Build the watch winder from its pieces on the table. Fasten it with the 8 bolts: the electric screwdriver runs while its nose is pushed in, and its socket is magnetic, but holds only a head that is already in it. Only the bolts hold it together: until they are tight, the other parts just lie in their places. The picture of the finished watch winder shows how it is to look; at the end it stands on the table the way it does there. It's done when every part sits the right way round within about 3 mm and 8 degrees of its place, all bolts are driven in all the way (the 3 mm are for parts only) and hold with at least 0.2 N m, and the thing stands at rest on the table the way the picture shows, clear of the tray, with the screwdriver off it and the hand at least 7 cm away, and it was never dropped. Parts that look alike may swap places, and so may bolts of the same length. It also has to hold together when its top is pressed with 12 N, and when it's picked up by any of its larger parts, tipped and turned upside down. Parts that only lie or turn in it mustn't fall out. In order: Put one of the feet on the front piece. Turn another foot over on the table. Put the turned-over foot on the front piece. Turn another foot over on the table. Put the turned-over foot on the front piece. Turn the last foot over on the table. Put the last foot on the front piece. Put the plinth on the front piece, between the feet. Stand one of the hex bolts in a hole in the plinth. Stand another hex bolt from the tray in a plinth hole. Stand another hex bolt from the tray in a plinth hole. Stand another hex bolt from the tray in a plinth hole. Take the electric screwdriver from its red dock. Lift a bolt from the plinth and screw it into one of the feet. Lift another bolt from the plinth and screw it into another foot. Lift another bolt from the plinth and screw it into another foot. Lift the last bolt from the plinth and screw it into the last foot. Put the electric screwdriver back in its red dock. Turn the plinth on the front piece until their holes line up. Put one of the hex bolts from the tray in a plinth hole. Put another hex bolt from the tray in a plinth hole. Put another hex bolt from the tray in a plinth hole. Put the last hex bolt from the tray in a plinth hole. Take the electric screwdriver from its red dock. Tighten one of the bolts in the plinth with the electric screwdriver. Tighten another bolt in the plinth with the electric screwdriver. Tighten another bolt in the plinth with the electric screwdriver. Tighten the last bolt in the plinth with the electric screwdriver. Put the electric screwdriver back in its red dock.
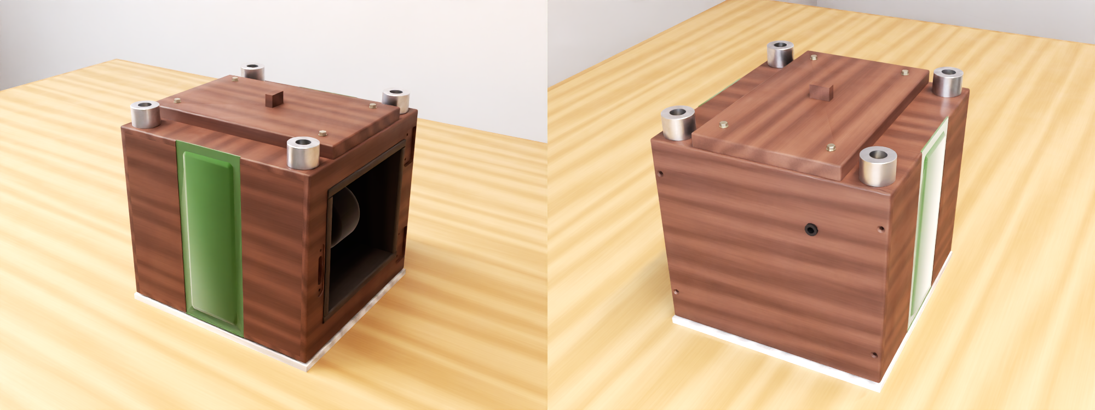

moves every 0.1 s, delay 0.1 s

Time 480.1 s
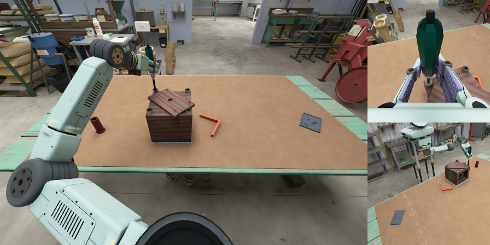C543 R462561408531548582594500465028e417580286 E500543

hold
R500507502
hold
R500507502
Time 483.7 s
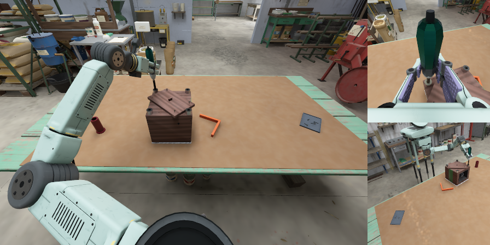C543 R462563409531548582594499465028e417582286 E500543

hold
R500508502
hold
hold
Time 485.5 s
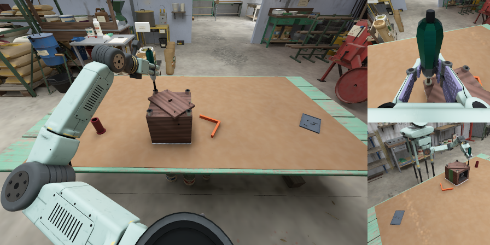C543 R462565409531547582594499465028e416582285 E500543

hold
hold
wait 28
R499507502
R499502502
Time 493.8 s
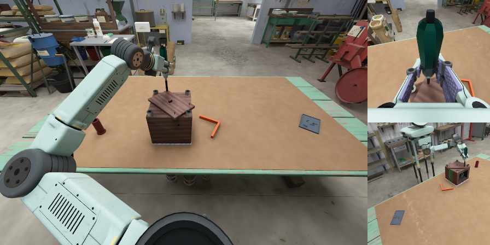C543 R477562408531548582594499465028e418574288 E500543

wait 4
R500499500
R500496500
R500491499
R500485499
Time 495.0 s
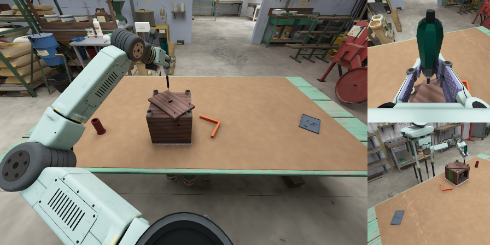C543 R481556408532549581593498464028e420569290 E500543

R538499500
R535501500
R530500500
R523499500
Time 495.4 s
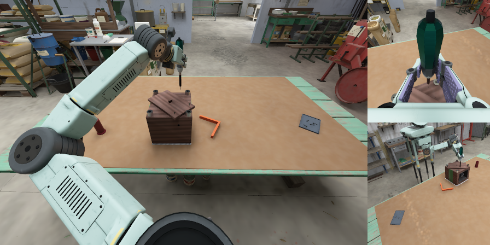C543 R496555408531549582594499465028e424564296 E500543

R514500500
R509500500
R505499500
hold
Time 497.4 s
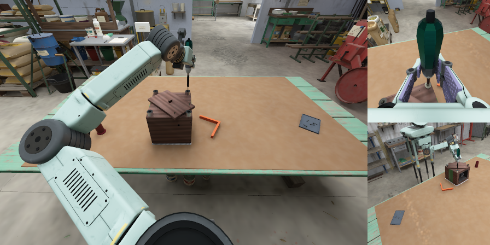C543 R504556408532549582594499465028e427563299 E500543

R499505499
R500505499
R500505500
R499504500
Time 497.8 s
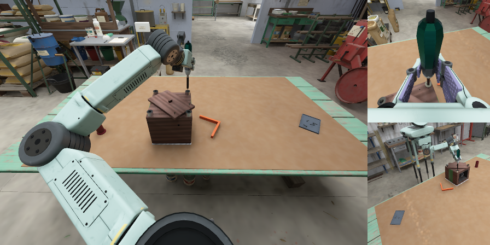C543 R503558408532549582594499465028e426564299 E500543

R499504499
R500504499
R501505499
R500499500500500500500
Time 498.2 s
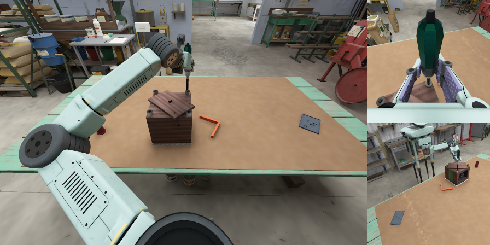C543 R503560408532548582594499465028e425566299 E500543

hold
hold
hold
hold
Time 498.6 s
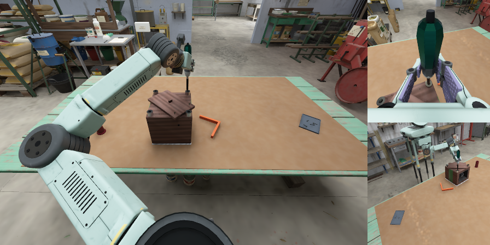C543 R503560408531548582594499465028e425566299 E500543

hold
hold
hold
R501500500
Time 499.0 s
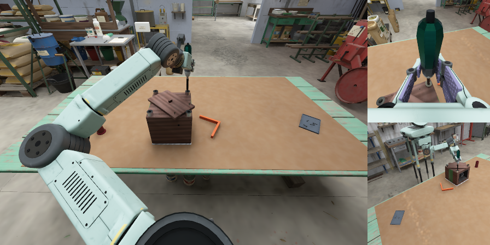C543 R503560408531548582594499465028e425566299 E500543

R502500500
hold
hold
R499499500
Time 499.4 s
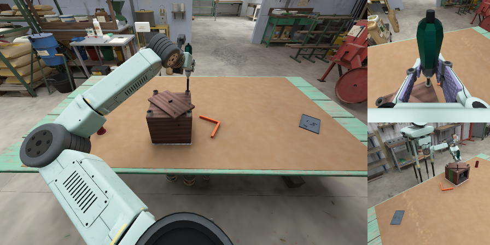C543 R504560408531548582594499465028e426566299 E500543

R498499500
hold
R499499499
R500499498
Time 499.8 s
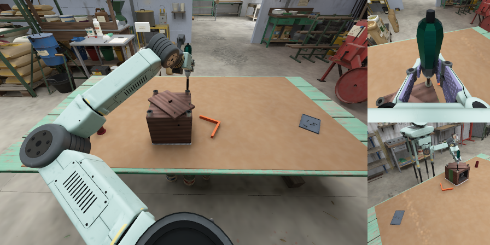C543 R503560408532548582594499465028e426566299 E500543

R501499498
R502499499
R502499500
R501499501
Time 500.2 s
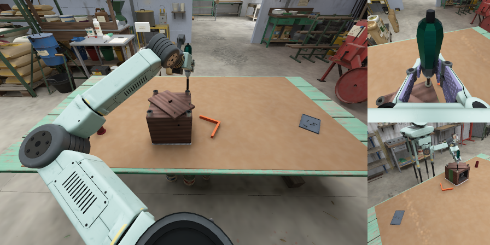C543 R503560408531548582594499465028e425566299 E500543

hold
R499500501
R498500500
R497499499
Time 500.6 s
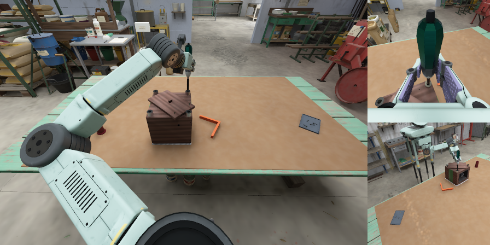C543 R504560408532548582594499465028e426566299 E500543

R498499498
R500499498
R502499499
R502500500
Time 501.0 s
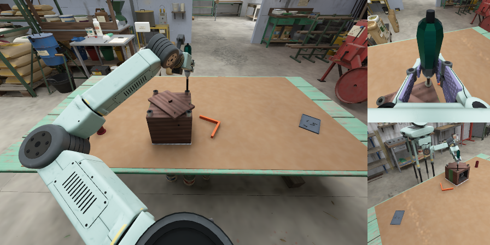C543 R503560408532548582594499465028e425566298 E500543

R501501500
R500502500
R500502500
hold
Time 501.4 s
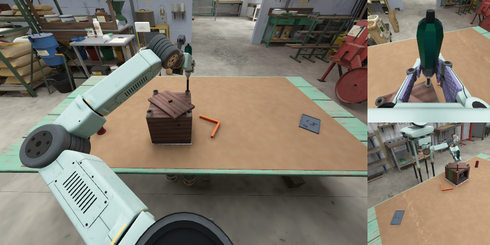C543 R504561408532548582594499465028e425566299 E500543

R500500500
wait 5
R500500499
R500502499
R500503500
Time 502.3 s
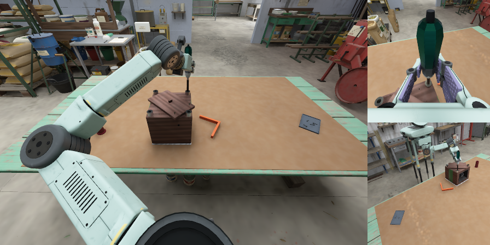C543 R504561408532548582594499465028e425566299 E500543

R500504500
R500504500
R500503500
R500504500499500500500
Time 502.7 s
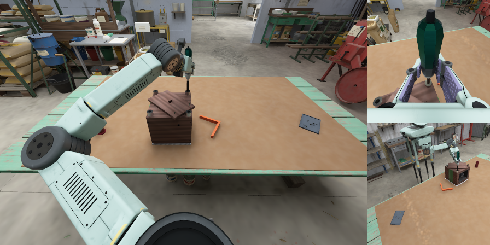C543 R504563408531548582594499465028e425567299 E500543

R500500500500500500500
hold
hold
R500500500499500500500
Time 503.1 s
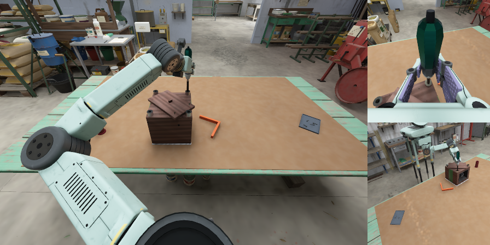C543 R504563408532548582594499465028e425568298 E500543

hold
hold
hold
hold
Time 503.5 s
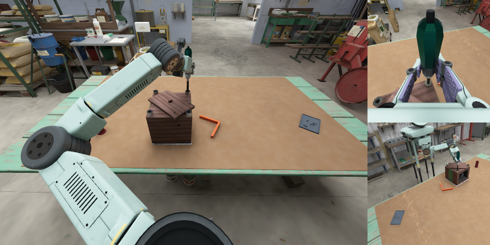C543 R504563408531548582594499465028e425567299 E500543

R500501500
R500503500
R500505500
R500505500
R500505500
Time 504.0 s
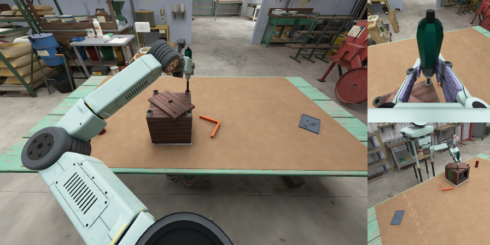C543 R504563408532548582594499465028e425568299 E500543

hold
R500505500
R500506501
hold
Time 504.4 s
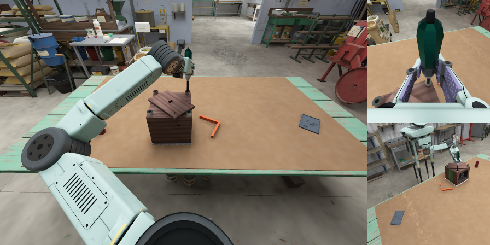C543 R504564408532547582594499465028e425568298 E500543

hold
R500505500
R500506500
hold
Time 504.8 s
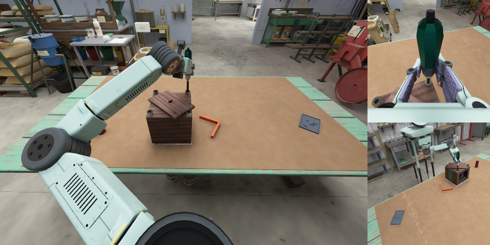C543 R503564408532547582594499465028e425569298 E500543

R500506501
hold
hold
R500506500
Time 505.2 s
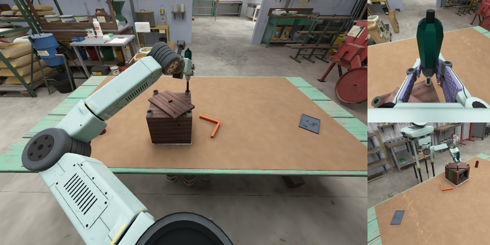C543 R503564408532547582594499465028e425569298 E500543

hold
R500507501
hold
hold
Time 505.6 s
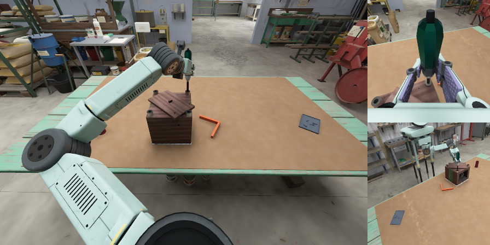C543 R503564408532547582594499465028e425569298 E500543

hold
hold
hold
hold
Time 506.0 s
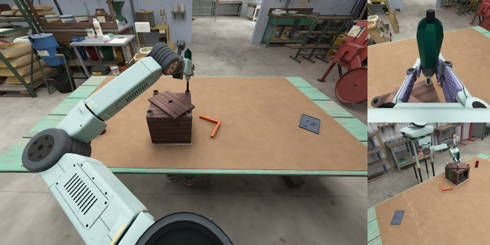C543 R503565408532547582594499465028e425569298 E500543

hold
R500507500
hold
hold
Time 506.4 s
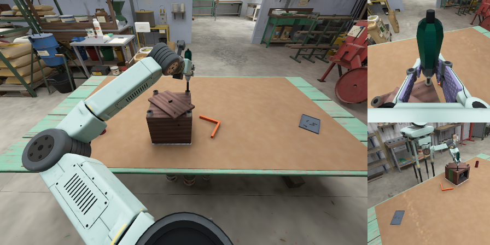C543 R503565408532547582594499465028e425569298 E500543

hold
hold
hold
R500507501
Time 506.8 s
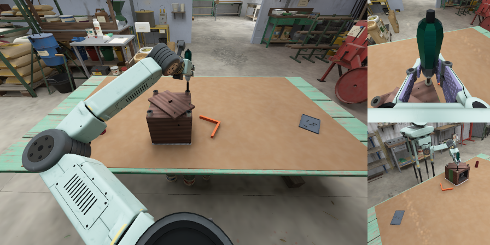C543 R503565408532547582594499465028e424569298 E500543

hold
hold
hold
hold
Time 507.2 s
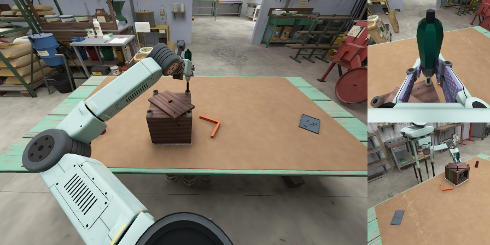C543 R503565408532547582594499465028e424569298 E500543

hold
R500507500
hold
hold
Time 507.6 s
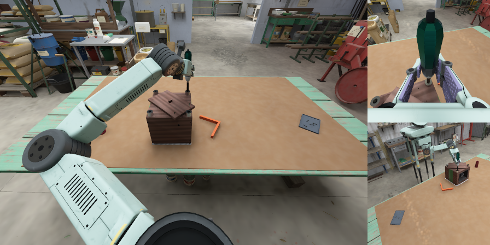C543 R503565408532547582594499465028e424570298 E500543

hold
R500507501
hold
hold
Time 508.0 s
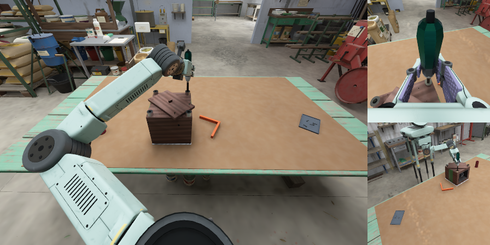C543 R503565408532547582594499465028e424570298 E500543

hold
hold
R500507500
hold
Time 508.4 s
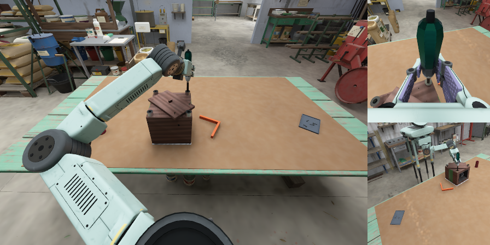C543 R504565408532547583594499465028e424570298 E500543

hold
R500508501
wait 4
Re507529513
hold
hold
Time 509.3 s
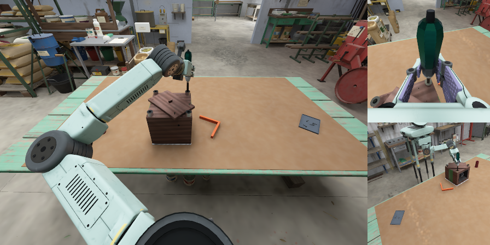C543 R503566408531547583594499465028e425575300 E500543

hold
hold
hold
hold
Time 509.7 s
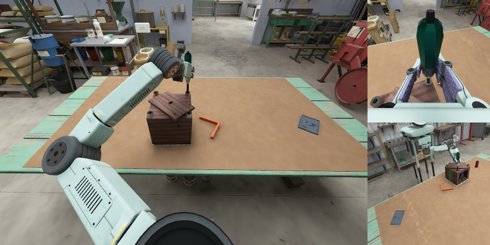C543 R503567408532547583594499465028e426579301 E500543

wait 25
R500507501
R500503501
R500498501
R500488500
R500480499
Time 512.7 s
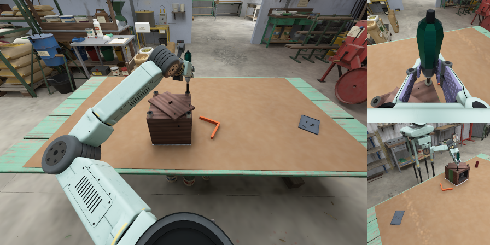C543 R503566408532548582594499465028e426578301 E500543

R501472488
R501475476
R501485467
R502495463
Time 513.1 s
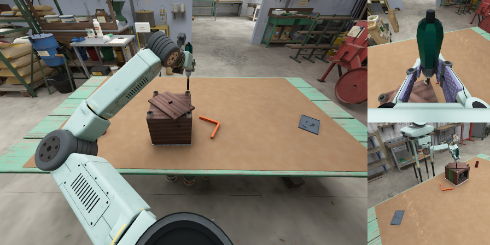C543 R504557403531548582594499465028e426572300 E500543

R502500463
R502501465
R502500474
R502500482
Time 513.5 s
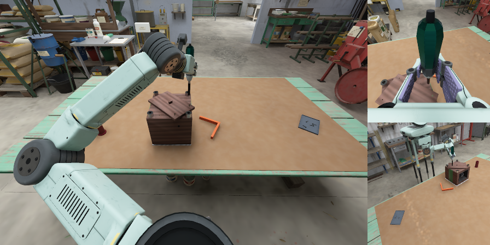C543 R505556388531548582594499465028e421572293 E500543

R502500489
R501500493
R501500496
hold
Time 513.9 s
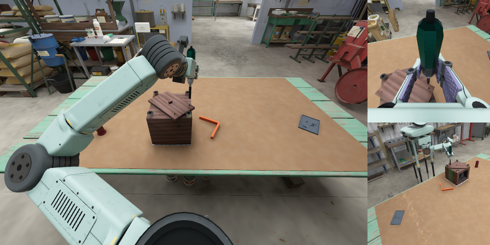C543 R505556382531548582594499465028e419572290 E500543

R500500500
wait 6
R500500499
R500502498
R500504497
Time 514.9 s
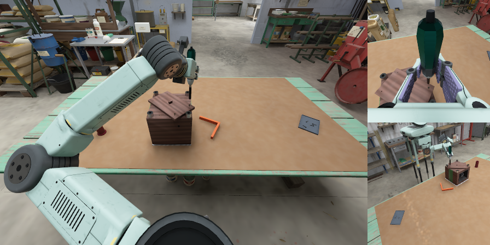C543 R505556382532548582594499465028e419572290 E500543

R499505496
R499506495
R499507495
R500506496
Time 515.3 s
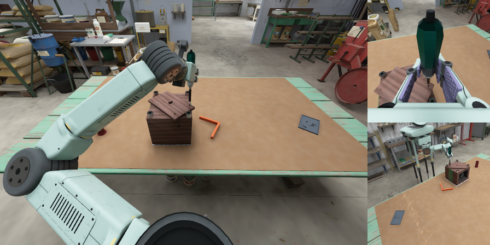C543 R505559380532548582594499465028e419574289 E500543

R500506498499500500500
R500505499
R500504500
R500503500
